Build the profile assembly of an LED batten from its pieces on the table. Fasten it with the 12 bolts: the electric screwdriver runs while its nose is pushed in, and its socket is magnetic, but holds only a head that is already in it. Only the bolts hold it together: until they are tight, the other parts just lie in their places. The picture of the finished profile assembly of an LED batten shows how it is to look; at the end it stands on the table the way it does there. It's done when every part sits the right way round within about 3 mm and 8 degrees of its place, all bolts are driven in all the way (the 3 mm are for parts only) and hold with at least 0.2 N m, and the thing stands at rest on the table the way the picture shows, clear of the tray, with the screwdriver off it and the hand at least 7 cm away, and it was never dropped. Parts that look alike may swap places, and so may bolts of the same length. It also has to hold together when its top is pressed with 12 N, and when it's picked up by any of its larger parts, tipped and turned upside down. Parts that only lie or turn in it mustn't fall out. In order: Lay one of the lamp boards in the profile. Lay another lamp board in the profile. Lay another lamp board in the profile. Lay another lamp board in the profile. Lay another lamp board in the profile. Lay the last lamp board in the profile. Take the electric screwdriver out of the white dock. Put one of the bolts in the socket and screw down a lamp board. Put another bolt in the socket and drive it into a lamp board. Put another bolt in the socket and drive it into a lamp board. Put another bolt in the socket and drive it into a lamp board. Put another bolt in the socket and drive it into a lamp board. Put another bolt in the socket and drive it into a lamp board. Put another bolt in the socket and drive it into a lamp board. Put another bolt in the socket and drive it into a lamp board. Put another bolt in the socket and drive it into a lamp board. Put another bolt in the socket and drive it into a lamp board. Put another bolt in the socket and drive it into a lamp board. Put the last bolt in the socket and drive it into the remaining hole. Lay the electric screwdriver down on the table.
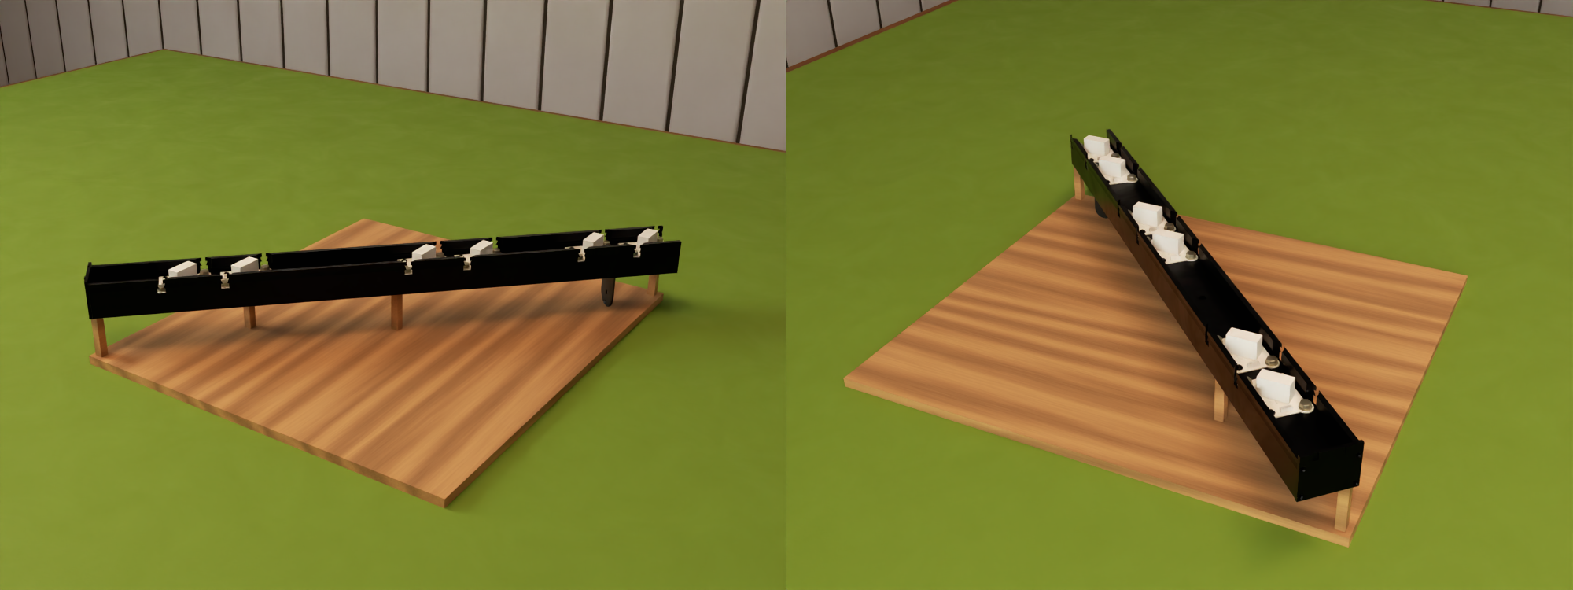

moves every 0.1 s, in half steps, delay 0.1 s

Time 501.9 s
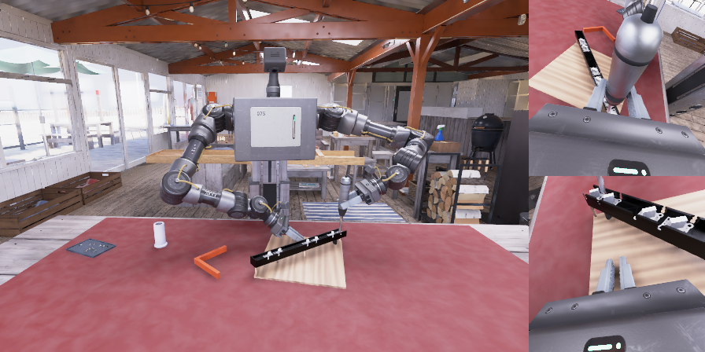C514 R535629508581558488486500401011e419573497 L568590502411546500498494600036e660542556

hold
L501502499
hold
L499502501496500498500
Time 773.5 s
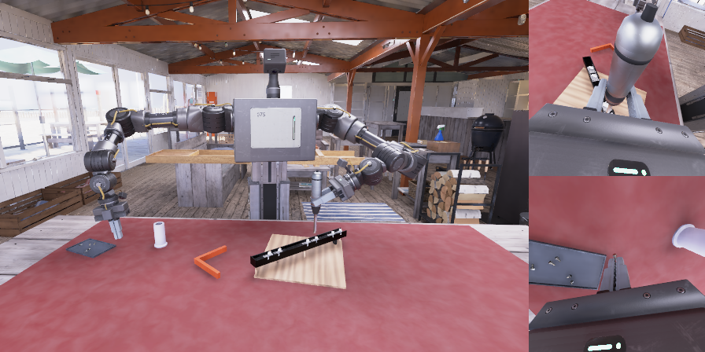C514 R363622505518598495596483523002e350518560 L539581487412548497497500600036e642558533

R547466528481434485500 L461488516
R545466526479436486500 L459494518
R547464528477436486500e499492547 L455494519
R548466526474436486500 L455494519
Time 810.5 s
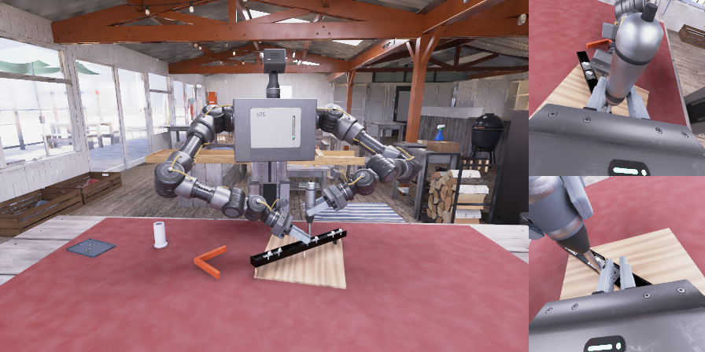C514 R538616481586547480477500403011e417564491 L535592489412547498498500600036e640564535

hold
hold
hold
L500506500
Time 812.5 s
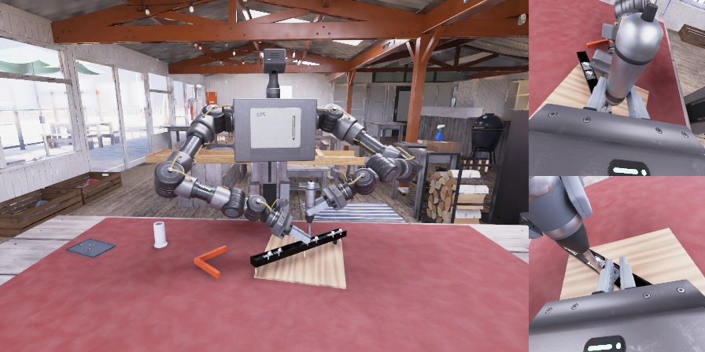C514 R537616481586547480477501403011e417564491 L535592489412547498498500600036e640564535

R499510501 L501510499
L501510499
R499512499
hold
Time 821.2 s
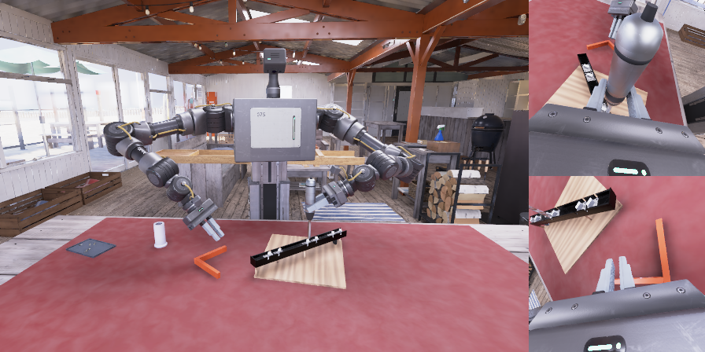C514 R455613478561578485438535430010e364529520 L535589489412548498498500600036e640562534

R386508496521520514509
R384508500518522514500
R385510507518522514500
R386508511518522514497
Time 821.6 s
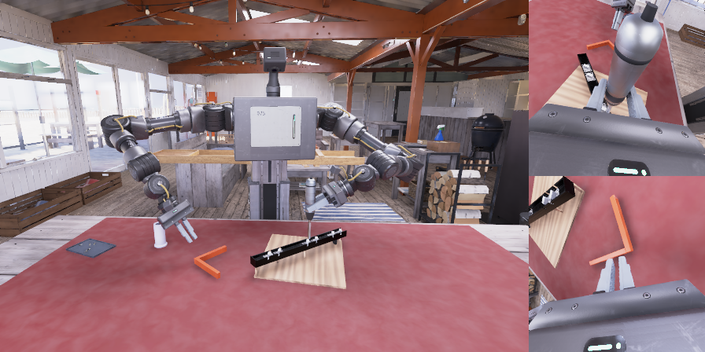C514 R432614478552584487425538445009e359524529 L535589489412548498498500600036e640562534

R386506517516522515500
R387506524516524515500
R389508530515524513506
R388510531513524515500
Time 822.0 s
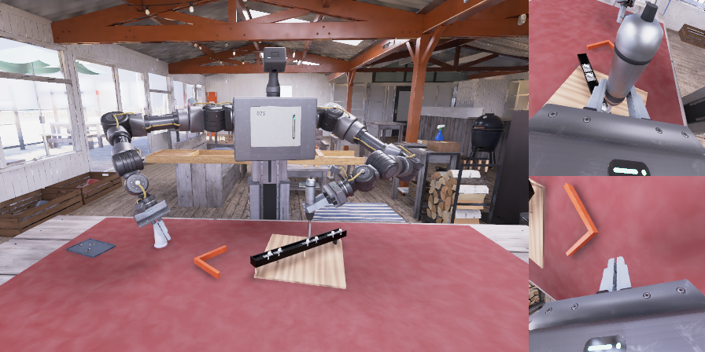C514 R409615482542590490415536462003e355521539 L535589489412548498498500600036e640562534

R389510533513524515500
R388510534513524515500
R387508533513524515500
R388508531512524516500
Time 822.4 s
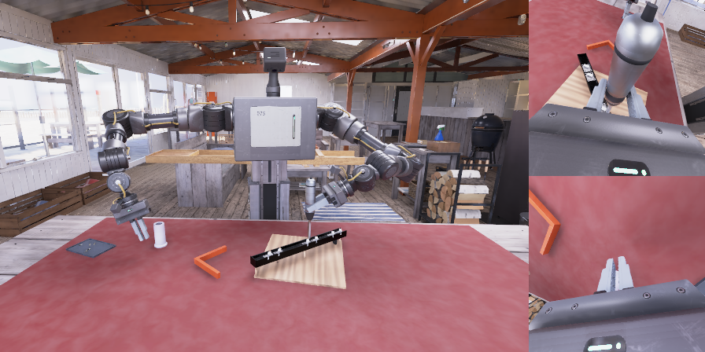C514 R387617489532594492407530480008e352519547 L535589489412548498498500600036e640562534

R385506531512524516500e493502531
R387508533509524516500
R388506531509526516500
R388506531509526516500
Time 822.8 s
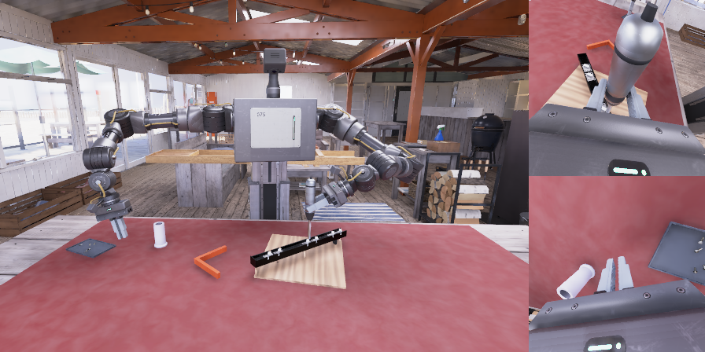C514 R364619495521598495402521499008e351519553 L535589489412548498497500600036e640563534

R388506531509526516500
R388508531508526517500
R389506530506526516500
R392508530505524517497
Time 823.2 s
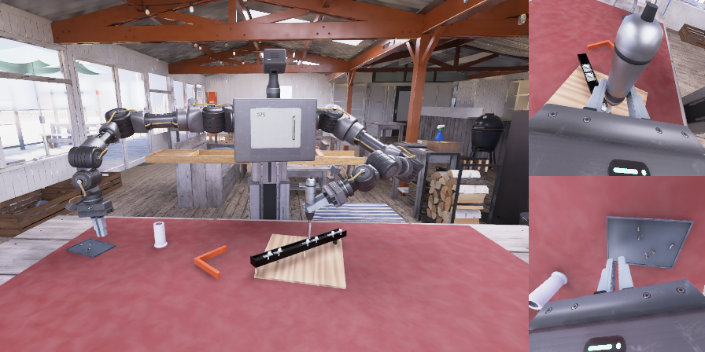C514 R342620501510600498402510518008e351519554 L535589489412548498498500600036e640563534

R405510526503522516500
R425516522504518513503
R457526512
R483530505
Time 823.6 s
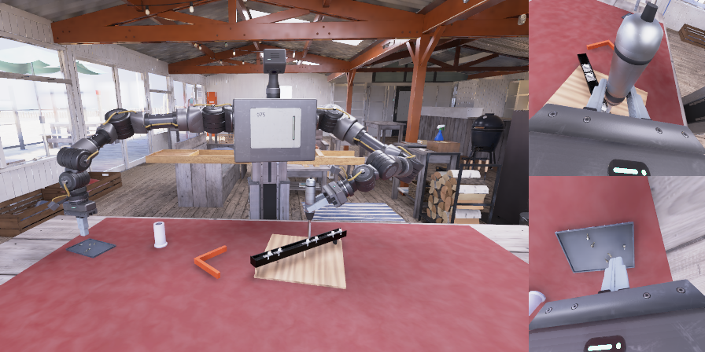C514 R324623507501600500405501532000e351521551 L535589489412548498497500600036e640563534

R497520500
R499506501
hold
hold
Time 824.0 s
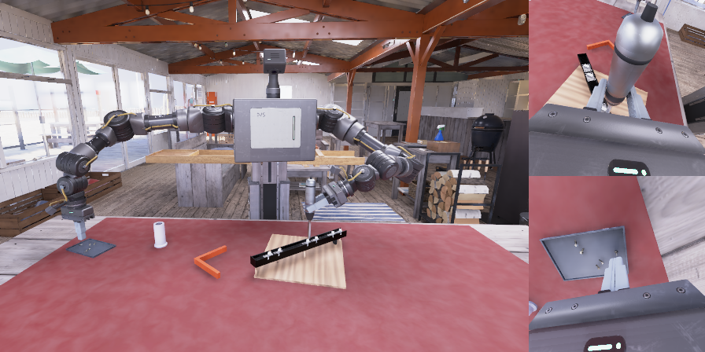C514 R323626507500600500405500532000e352522550 L535589489412548498498500600036e640563534

hold
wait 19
R500500500500502500500
R500504500
R501508501500504500500
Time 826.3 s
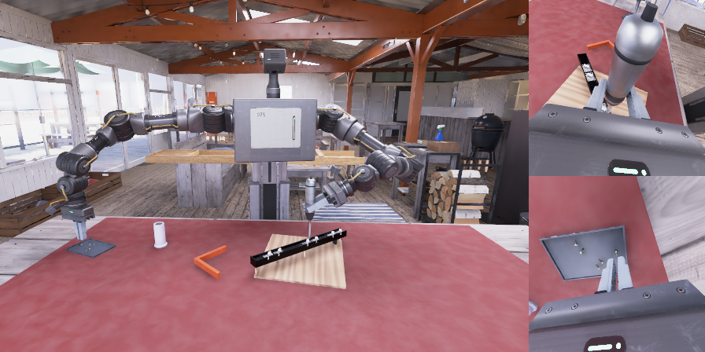C514 R323626507500600500405500532006e352522550 L535589489412548498498500600036e640563534

R501510501500506500500
R501510501500506500500
R500510503500504500500
R500508503500504500500
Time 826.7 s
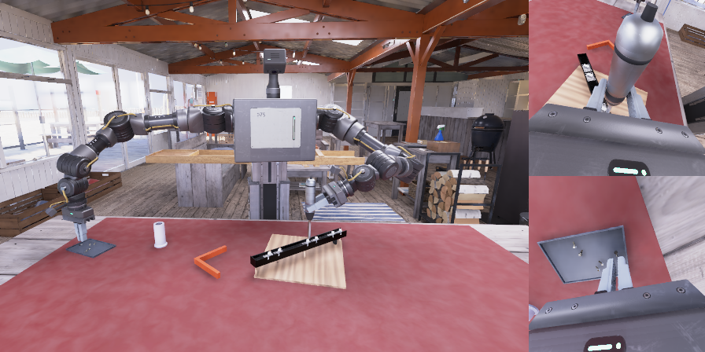C514 R323628507500600500406500535006e352523549 L535589489412548498498500600036e640563534

R500508500
R500508500
R500508500
R499506501
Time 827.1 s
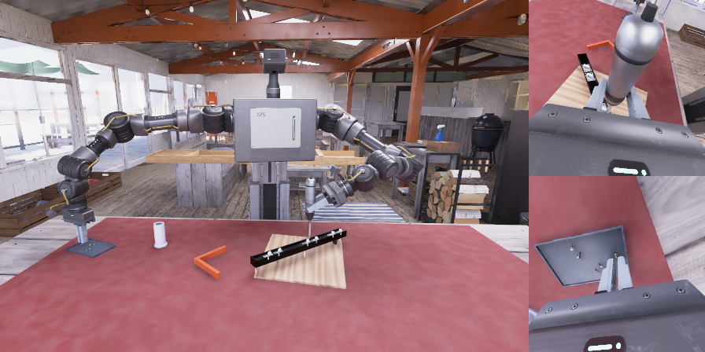C514 R323630507500600500407500537006e352523548 L535589489412548498498500600036e640563534

R500506500
hold
R500504500
hold
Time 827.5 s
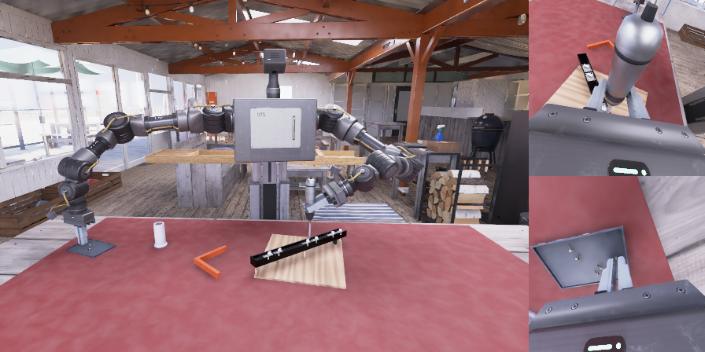C514 R323631507500600500407500537006e352524548 L535589489412548498498500600036e640563534

R500504500
R500504500
hold
R501502501
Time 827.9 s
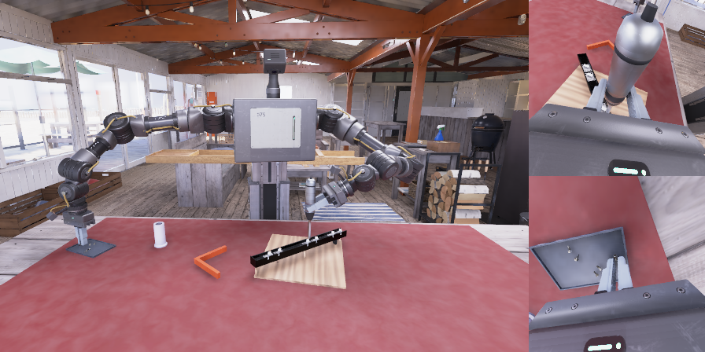C514 R323632507500600500407500537006e352524547 L535589489412548498498500600036e640563534

R500500500
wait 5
R501500501500500500494
hold
hold
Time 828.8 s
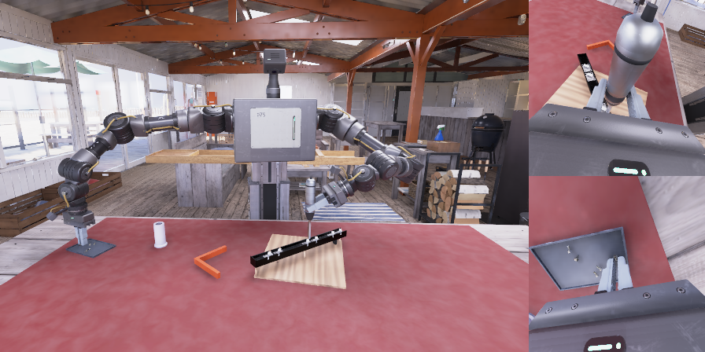C514 R323632507500600500407500537002e352524547 L535589489412548498498500600036e640563534

hold
hold
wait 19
R504498502 L500496500
R515494502499496496500 L501490501
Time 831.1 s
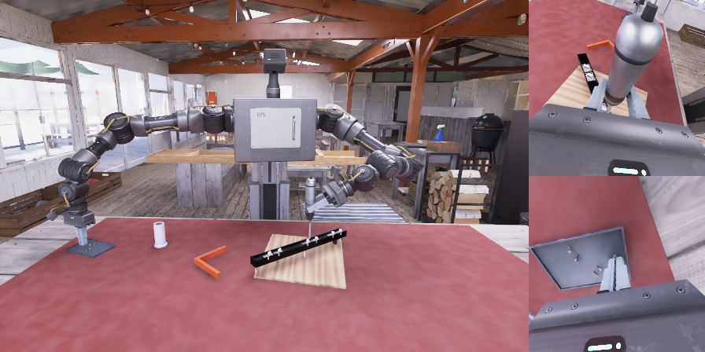C514 R323632507500600500407500537002e352524548 L535589489412548498498500600036e640563534

R530488503496490493500 L501482501
R548480505495482488500 L501476501
R568472506494476484500 L497472503
R587466507493470477500 L488468505
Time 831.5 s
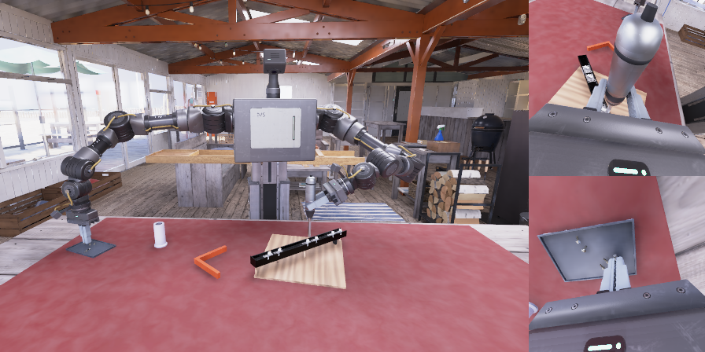C514 R330629508505600498404506529002e351521553 L535586489412548498498500600036e641561533

R602460508490468474500 L475468509
R606458509489466473500 L461474516
R609456510486464472500 L448482520
R609456510483464472500 L441488524
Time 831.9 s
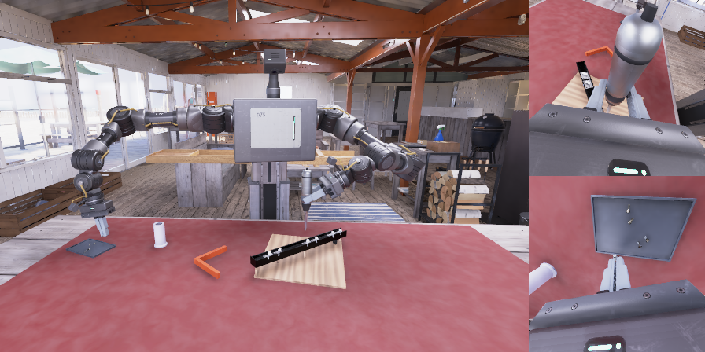C514 R350622509523597494403523506002e350516562 L530580491412548498498500600036e637561529

R609456510480464472500e498486545 L438490524
R608456512480466472500 L439492525
R610454511479466473500 L438492527
R607456511477468475500 L438492527
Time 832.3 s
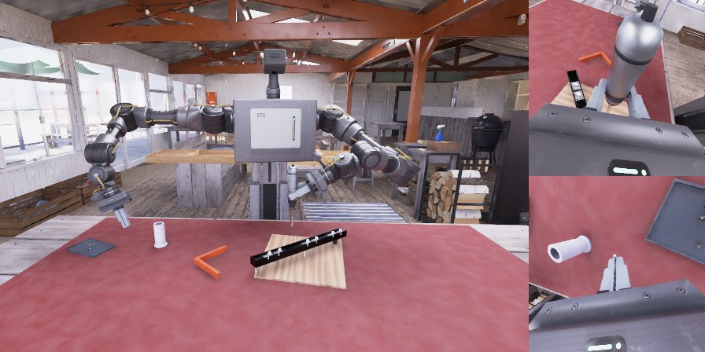C514 R372613511541590489410538479002e350513571 L517579496412548498497500600036e629565523

R608456512474468475500e501496531 L438492527
R608456512474468475500 L438490527e448512472
R609454510472470475500e502498526 L439490525
R607456511472472475500 L438494527
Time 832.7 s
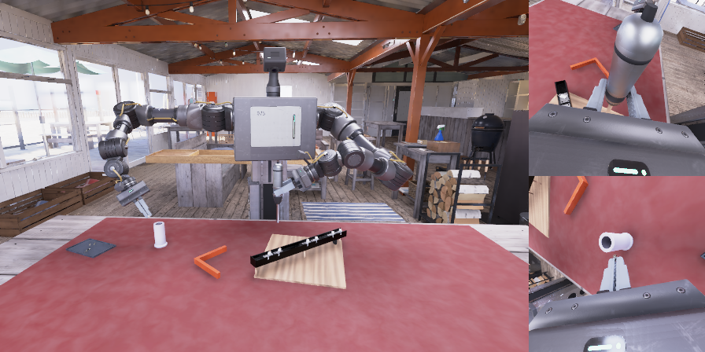C514 R393604513558580486425546453002e350513577 L504578501412548498498500600036e619568518

R606454509470472476500 L439488522
R609460510467472476500 L438492527
R609470510464474476500e500512500 L438492527
R610488511460474474500 L439490525
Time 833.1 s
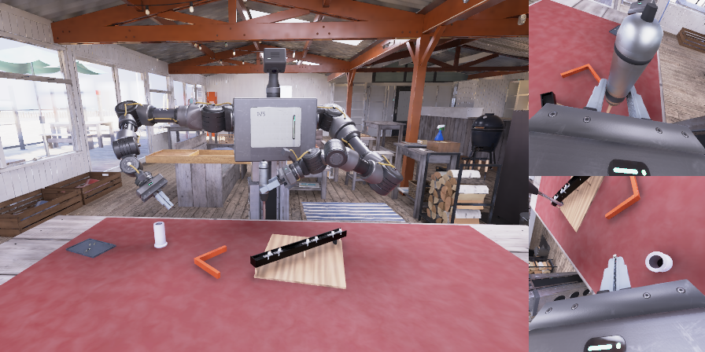C514 R414596515573567482443543430002e350512578 L492576506412548498498500600036e606570512

R608506512459476475500 L439490525
R601526511459478475500 L439488522
R596544510460482477500e503540390 L439492522
R591558512459484478500 L439492522
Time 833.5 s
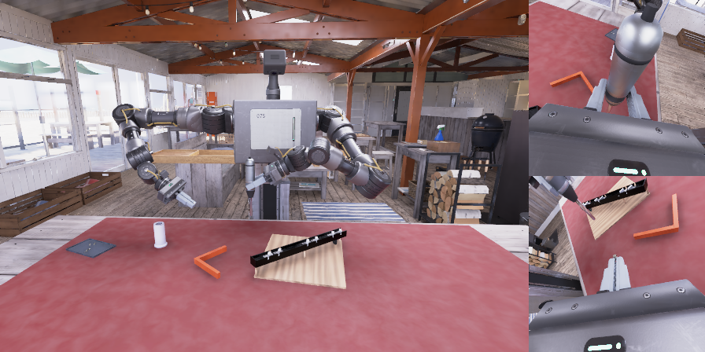C514 R438599517587546479464527410002e350519565 L478575512412548498498500600036e593570507

R587562510460486480500e525582372 L442494523
R586564508460488480500 L449496522
R587556507464490481500e544616417 L458500519
R584540500474494489500 L471512513
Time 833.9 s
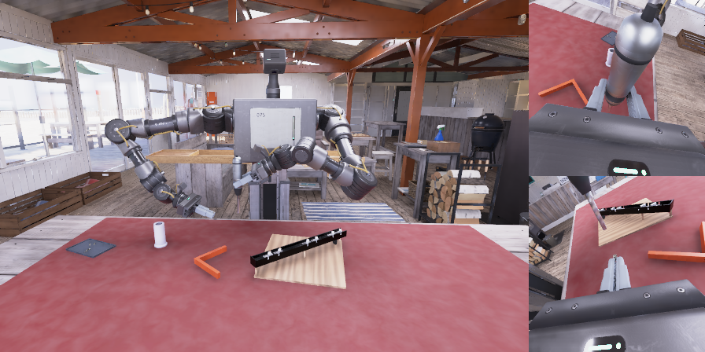C514 R453610518593529478475508404002e356537542 L468574515412548498498500600036e581571506

R575524497486498494500 L484520509
R560510492 L496522504
R540504493 L501516501
R519502497 L501508501
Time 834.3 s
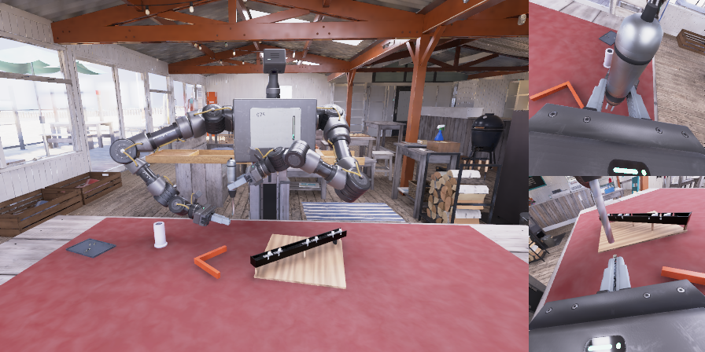C514 R467614517595523477476500403002e361548536 L465578517412548498498500600036e580575509

hold
hold
hold
hold
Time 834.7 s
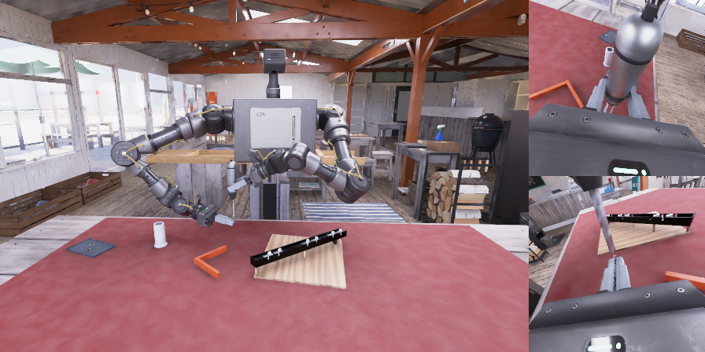C514 R468614517595523477476500403002e362549535 L465579517412548498498500600036e580575509

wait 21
R500498500499500501509
R500496500
R501494501
R503492500500500500509
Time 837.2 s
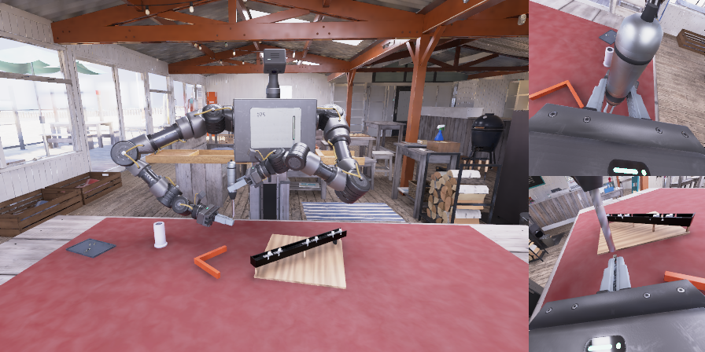C514 R468614517594523477476500403002e361548535 L465579517412548498498500600036e580575509

R501490499
R500492500500500500509
R501494501
R501496501
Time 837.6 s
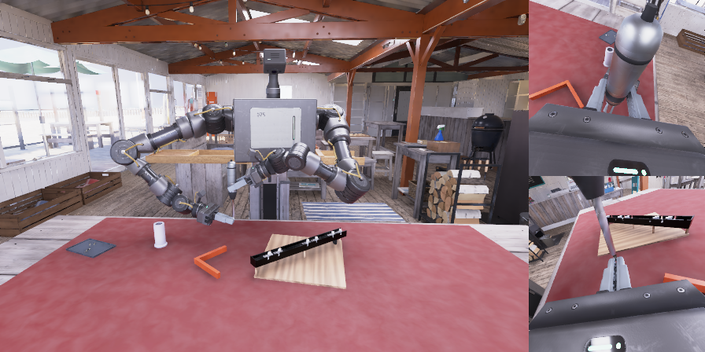C514 R468613517594523477476500403003e361547536 L465579517412548498498500600036e580575509

R500494500
hold
R500496500
R501496501
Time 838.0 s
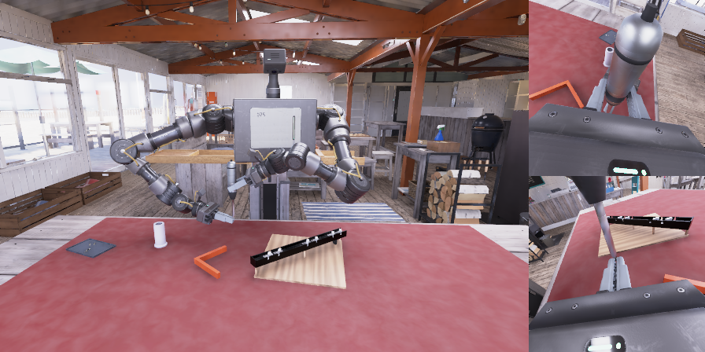C514 R468612517594523477476500403003e361547536 L465579517412548498498500600036e580575509

R501494501
R500498500
R500500500500500500509
hold
